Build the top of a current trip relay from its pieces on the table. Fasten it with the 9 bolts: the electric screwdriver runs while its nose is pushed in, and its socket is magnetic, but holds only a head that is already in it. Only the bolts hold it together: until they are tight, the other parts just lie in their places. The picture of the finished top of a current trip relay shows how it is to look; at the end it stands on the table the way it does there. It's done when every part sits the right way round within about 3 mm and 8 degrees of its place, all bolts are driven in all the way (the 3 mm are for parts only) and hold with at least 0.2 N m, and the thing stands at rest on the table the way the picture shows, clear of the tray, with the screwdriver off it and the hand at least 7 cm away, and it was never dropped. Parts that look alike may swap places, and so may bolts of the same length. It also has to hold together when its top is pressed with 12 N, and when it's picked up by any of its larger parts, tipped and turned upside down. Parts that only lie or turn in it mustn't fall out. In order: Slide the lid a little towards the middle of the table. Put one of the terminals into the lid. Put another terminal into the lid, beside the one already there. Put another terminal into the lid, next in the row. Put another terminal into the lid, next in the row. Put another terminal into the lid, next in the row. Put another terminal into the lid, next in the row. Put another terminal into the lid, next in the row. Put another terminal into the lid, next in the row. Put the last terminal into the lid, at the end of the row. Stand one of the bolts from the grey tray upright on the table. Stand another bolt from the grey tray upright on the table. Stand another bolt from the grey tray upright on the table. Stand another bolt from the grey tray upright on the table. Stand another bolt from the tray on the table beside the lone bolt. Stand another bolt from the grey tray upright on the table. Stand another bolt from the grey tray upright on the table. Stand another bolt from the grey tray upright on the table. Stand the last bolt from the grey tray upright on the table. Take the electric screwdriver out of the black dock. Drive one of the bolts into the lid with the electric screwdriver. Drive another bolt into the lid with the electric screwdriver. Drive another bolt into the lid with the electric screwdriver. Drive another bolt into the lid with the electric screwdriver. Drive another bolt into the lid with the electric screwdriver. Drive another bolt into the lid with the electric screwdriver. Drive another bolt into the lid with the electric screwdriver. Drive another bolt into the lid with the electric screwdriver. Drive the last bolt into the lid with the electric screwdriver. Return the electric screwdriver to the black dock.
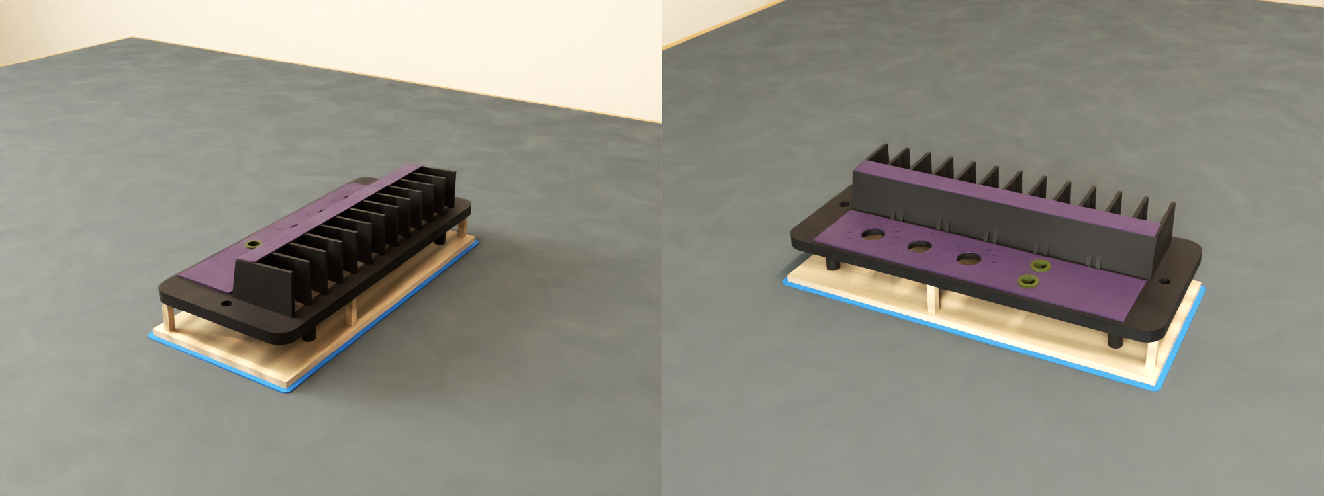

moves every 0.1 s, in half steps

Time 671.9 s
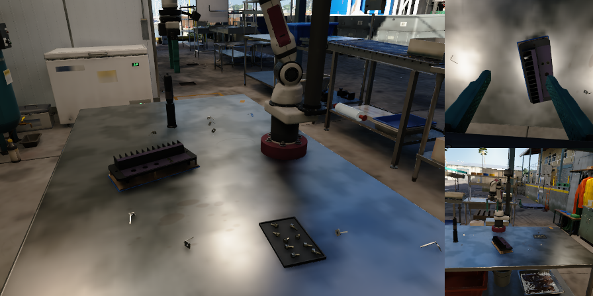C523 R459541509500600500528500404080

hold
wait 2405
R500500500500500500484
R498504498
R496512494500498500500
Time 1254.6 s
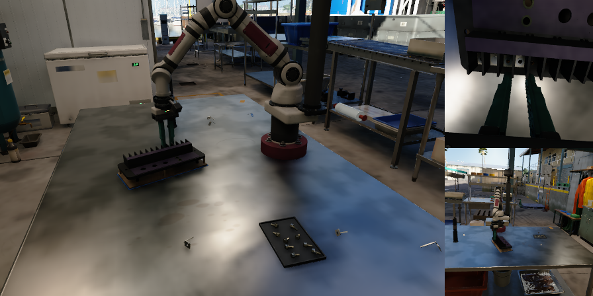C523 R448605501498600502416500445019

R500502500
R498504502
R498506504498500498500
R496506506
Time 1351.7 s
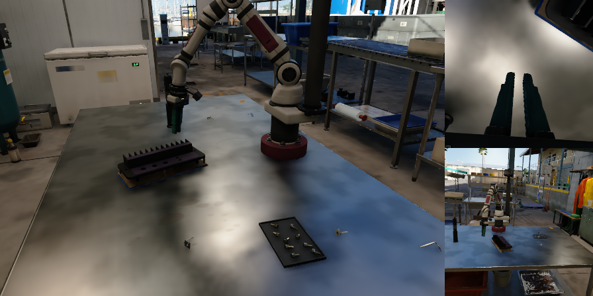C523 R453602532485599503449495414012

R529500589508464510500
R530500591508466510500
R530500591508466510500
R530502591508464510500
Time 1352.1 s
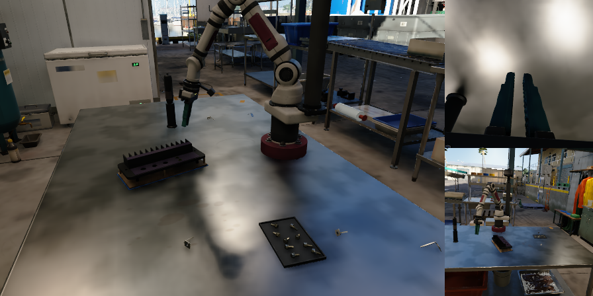C523 R458602548477597503470496405012

R530504591508464510500
R530504591508466510500
R529504589508466510500
R531502589510464510500
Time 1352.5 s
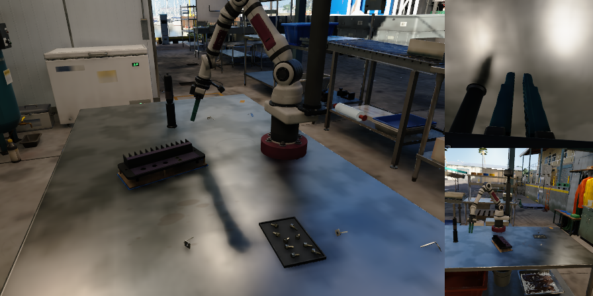C523 R465603570468595499500499400012

R530504591510464510500
R530506591508466510500
R532506591508466512500
R531504589508464512500
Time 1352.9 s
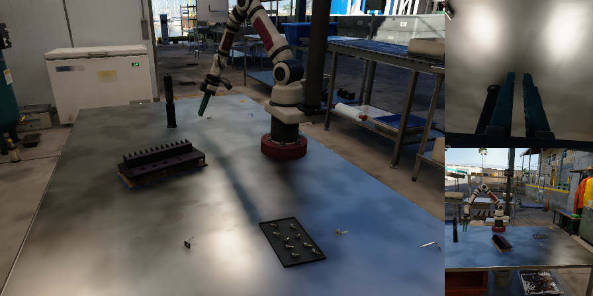C523 R472603589460592495526506403012

R527502589508464510500
R525502589508466510500
R523502581506470510500
R521504571506472508500
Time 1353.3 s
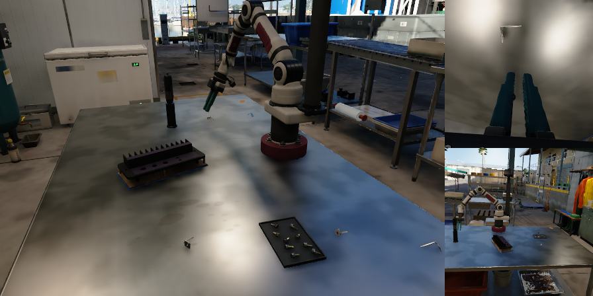C523 R477604605456589489546511412012

R516506559506478508500
R512510550504482506500
R507516536504488504500
R505520524504492504500
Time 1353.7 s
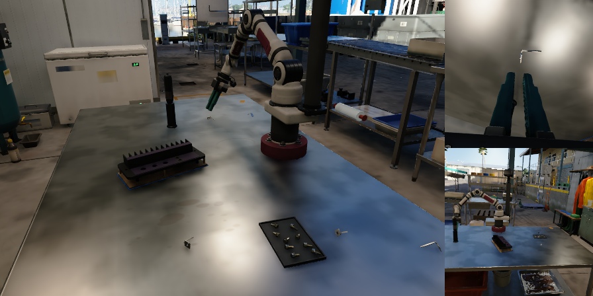C523 R480606616454588485558516420012

R505520514502496502500
R502518506
R500514502
R500510500
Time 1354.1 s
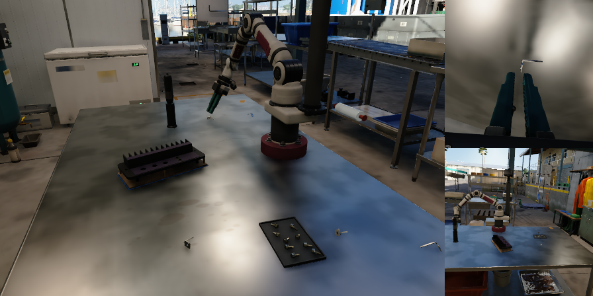C523 R481610617454587484559517421012

hold
R500502500
hold
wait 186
R500504500
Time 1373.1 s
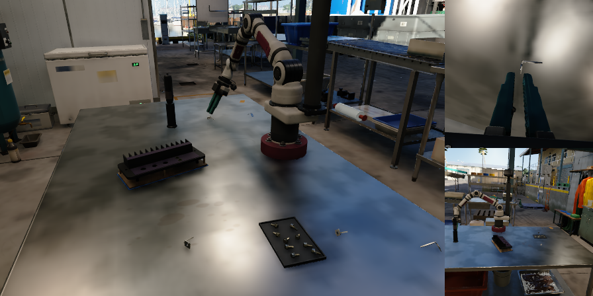C523 R481611617454587485559517421012

R500506500
R500510500
R500512500
R500514500
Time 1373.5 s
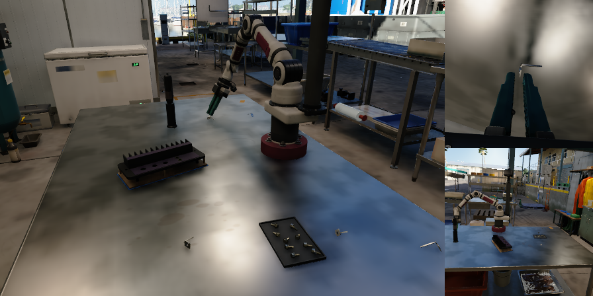C523 R481612617454587485559517421012

R500514500
R500510500
R500508500
R498506500
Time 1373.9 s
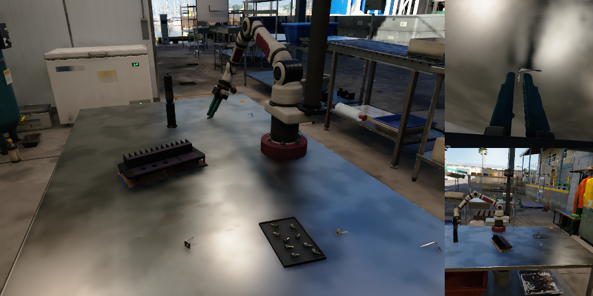C523 R481615617454587485559517421012

R498504500
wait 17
R500500500500500500488
hold
hold
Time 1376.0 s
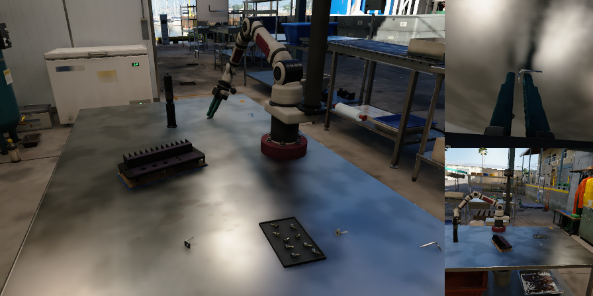C523 R480615617454587485559517421012

hold
hold
hold
hold
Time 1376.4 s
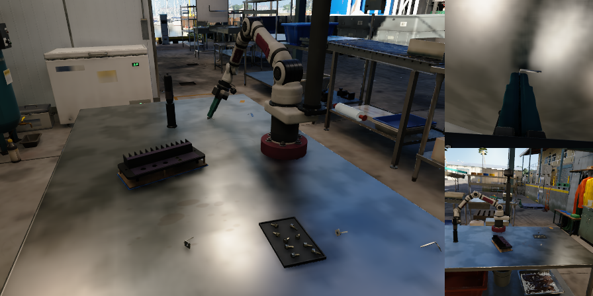C523 R480615617454587485559517421000

hold
hold
hold
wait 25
R500496500
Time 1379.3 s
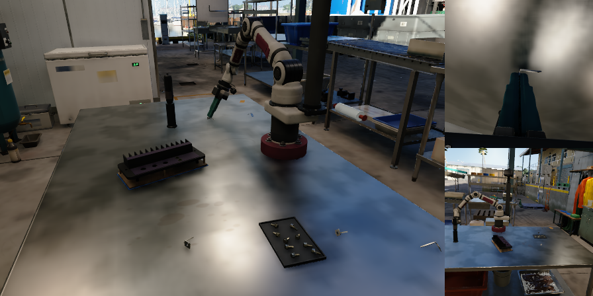C523 R480615617454587485559517421000

R500490500
R500480496502502498500
R498472488504504496500
R493470476508506492500
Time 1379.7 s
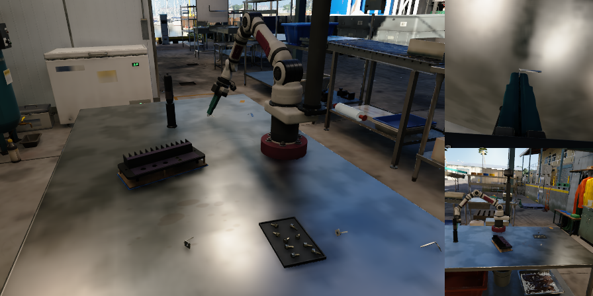C523 R480611616455588487558517420000

R491476462514510487500
R488482448517514483500
R486488441519518481500
R486494437521518479500
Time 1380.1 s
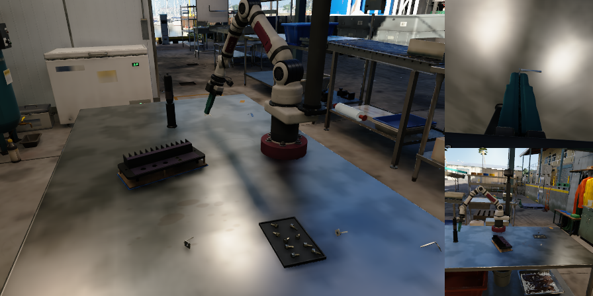C523 R477607604467594505550522416000

R485496435521518477500
R486494437519518479500
R486492443517516483500
R488494444517516483500
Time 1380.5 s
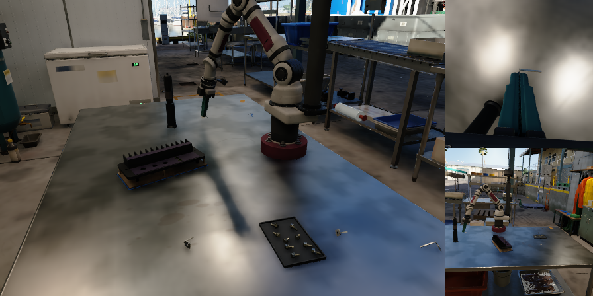C523 R474606590482596523544528415000

R488498438519518481500
R486498437521520479500
R486500439523520479500
R486502439523520479500
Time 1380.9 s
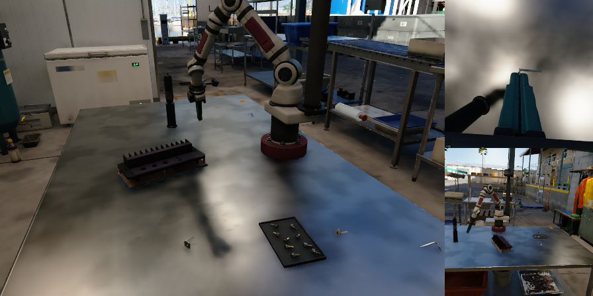C523 R471606576501592540537537415000

R488504436523520479500
R488504436521520479500
R487504434521520479500
R485504433521520479500
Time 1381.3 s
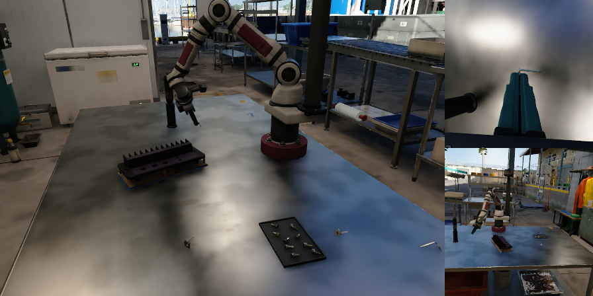C523 R467606562522581554531546417000

R485506433521520479500
R486508437521518479500
R488510444517516481500
R490512452515514485500
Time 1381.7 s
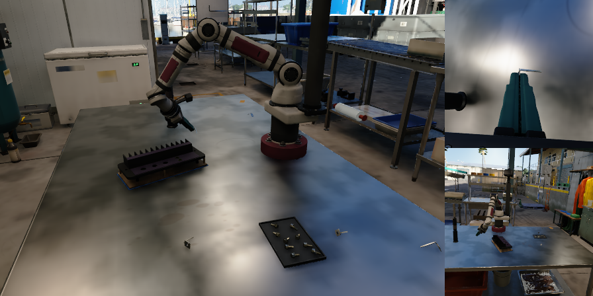C523 R464608549540568561528555421000

R491514462512512488500
R493516474508508492500
R495518484506506494500
R496518490504504496500
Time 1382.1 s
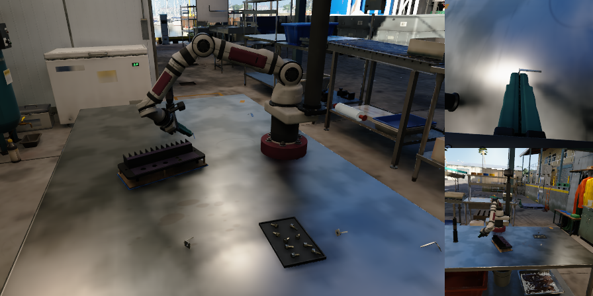C523 R463611544547561563527558423000

R496518494
R498516498500500500500
R500512500
R500510500
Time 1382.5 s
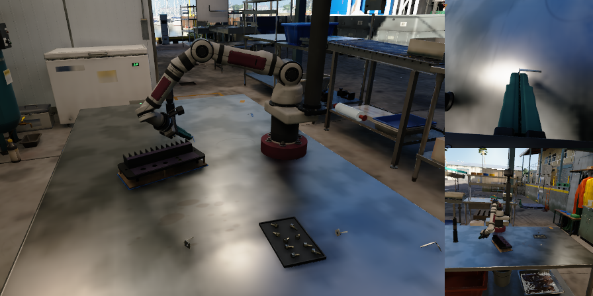C523 R462615543549560563527559423000

R500508500
R500506500
R500504500
hold
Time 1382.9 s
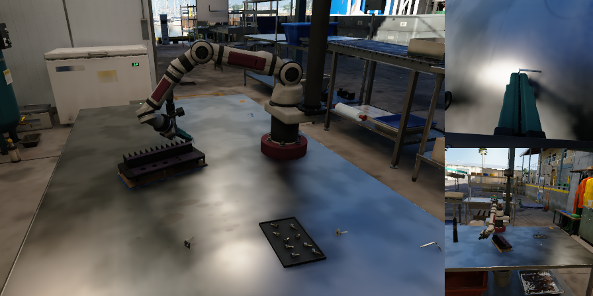C523 R462616543548561563527559423000

R500502502
hold
R500500500
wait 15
R500500500500500500514
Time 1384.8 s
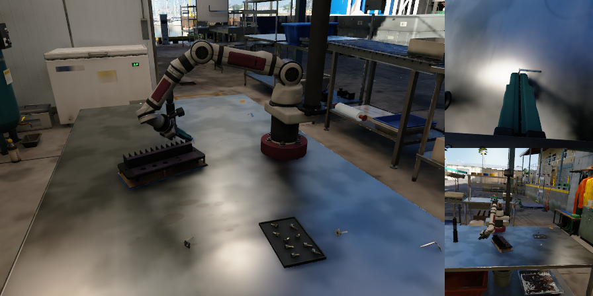C523 R462616543548561563527559423000

R500500500500500500509
hold
hold
hold
